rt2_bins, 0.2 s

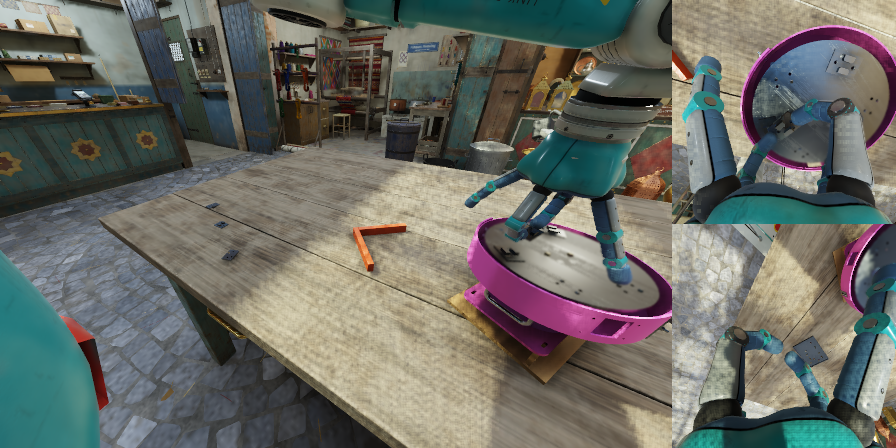R 376 -225 278, 0 -1 -100, 100 -9 0, 8, tips 0 -11 111, 96 0 109, 0 11 111, -96 0 108. L 495 11 147, 10 4 -99, 92 -39 8, 26, tips 0 19 111, 81 0 119, 0 -20 110, -88 0 116. Base. Head 38 32. Camera 147 56 313, 66 53 -53, 62 -78 0

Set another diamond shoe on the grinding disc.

0 128 128 128 128 128 128 240 128 128 128 128 128 128 128 128 128 128 128 128 132 129 127 126 131 126 232 128 128 128 128 128 128 128 128 128 128 128 128 128 128 128 128 128
